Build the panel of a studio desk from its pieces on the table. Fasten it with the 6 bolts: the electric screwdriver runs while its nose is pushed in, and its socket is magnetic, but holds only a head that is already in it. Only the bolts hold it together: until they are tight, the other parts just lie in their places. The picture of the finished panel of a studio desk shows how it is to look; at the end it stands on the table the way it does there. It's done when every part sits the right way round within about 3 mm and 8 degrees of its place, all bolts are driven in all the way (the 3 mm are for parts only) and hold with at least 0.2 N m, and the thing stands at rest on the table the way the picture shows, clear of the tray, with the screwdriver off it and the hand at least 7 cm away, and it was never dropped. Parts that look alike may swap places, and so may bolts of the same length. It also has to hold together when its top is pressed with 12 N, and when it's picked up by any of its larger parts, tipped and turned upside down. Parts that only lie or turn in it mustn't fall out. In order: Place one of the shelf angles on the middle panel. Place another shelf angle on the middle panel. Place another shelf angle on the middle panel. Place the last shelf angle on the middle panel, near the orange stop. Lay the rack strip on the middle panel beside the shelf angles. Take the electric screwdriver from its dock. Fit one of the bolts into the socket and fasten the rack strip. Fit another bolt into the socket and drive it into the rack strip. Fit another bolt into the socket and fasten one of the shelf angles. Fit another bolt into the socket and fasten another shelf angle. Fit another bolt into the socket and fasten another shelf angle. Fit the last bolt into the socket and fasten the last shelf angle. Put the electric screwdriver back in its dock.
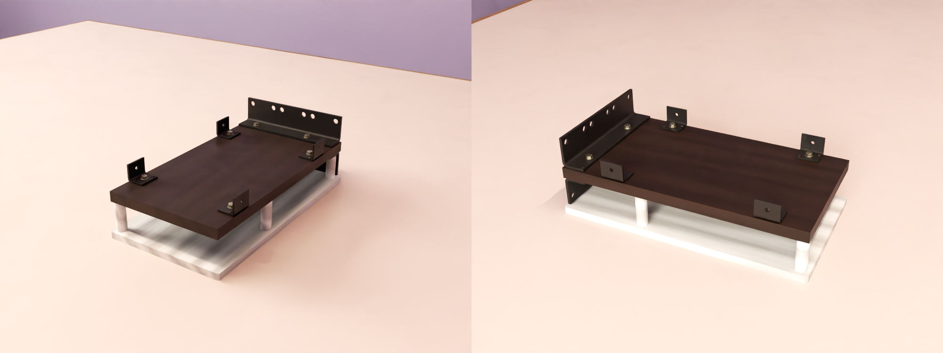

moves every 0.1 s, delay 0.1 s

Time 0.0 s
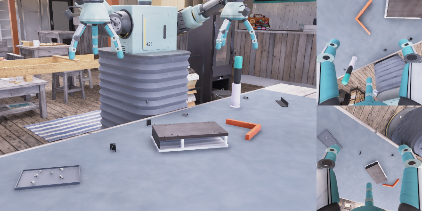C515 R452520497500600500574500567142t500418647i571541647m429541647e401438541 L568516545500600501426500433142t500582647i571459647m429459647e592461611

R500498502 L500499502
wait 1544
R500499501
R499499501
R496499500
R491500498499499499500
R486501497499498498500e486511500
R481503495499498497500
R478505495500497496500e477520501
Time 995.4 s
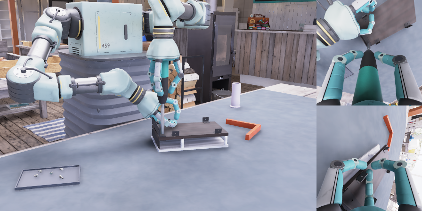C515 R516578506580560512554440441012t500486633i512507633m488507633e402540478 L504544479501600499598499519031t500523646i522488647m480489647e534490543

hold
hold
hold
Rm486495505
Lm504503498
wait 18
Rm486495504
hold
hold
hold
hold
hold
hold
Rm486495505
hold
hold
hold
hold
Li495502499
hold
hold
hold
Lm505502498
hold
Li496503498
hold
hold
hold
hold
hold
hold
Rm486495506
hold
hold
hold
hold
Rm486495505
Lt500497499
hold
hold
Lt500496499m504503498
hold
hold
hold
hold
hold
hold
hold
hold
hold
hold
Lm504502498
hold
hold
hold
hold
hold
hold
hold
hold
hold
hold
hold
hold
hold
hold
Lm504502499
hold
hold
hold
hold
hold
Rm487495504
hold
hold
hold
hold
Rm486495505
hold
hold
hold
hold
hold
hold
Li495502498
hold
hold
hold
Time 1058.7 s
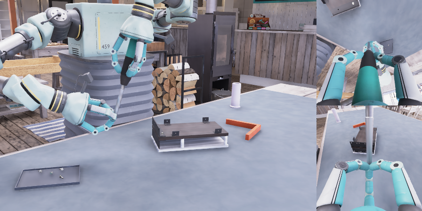C515 R468565468586541531508548413000t500493633i506504633m493504633e358530487 L478529470474596493538504408027t500521646i520488646m481490646e522484538

L500499503496514499500t502477488
L500499503498509499500t502477488i466518476
Lt502477488
Lt502477488
Ri496495495 Lt502477488i466518475
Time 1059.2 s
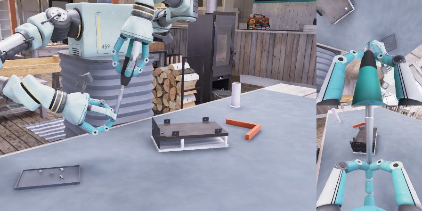C515 R468565468586540531508548413000t500493633i506504633m493504633e358531487 L478529470474596493522499403027t500521646i520488646m482490646e522484538

Lt502477488
Lt502477488
Lt502477488i466518476m531514480
Lt502477488
Lt502477488
L500498503500500500500t502477488
R500499502m506497496 Lt502477488
R500500502t500504498i497496497m505497497 Lt502477488
R499502502t500503498i498497497m504498497 Lt502477488i467518476
R499504501 L500498502t502477488
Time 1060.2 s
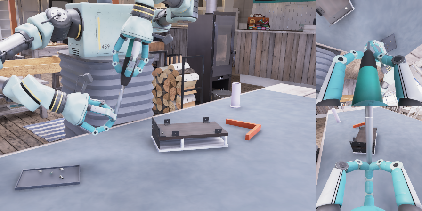C515 R468565468586540531509548413000t500493633i506504633m493504633e358531487 L478529470474596493523499403027t500521646i520488646m482490646e523484538

R498506501i498498498m503498498 Lt502477488
R497508501 Lt502477488
R496510501t500502499i497499498 Lt502477488
R497508501 Lt502477488i467518477
Lt502477488
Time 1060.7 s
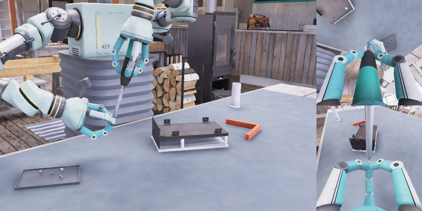C515 R467569468586540531508548413000t500493633i507503633m493504633e358532487 L478529470474596493523499403027t500520646i521488646m482489646e522484538

R500501502 Lt502477488
Ri498500499 Lt502477488
Lt502477488
Lt502477488
Rm502499498 Lt502477488
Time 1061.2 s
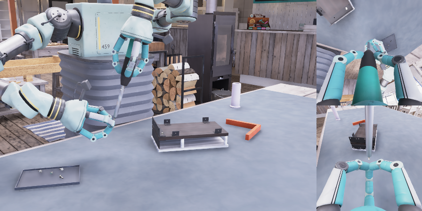C515 R467570468586540531508548413000t500493633i507503633m493504634e358533488 L478529470474596493523499403027t500520646i521488646m482489646e522484538

Lt502477488
Lt502477488
Lt502477488
Lt502477488
Lt502477488i467517477
Lt502477488
Lt502477488
Lt502477488
Lt502477488m530515480
Lt502477488
Lt502477488
Lt502477488
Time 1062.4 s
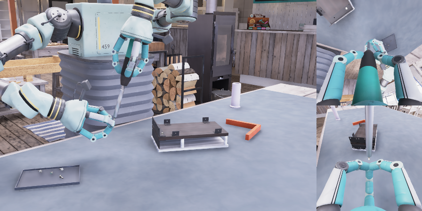C515 R467570468586540531509548413000t500493633i506503633m493505633e358533488 L478529470474596493523499403027t500520646i521488646m482489646e522484538

Lt502477488
Lt502477488
Lt502477488
Lt502477488
Lt502477488
Lt502477488
Lt502477488
Lt502477488
Lt502477488
Lt502477488
Lt502477488
Lt502477488
Lt502477488
Lt502478488
Lt502478488
Lt502477488i466517476
Lt502477488
Lt502477488i467517477
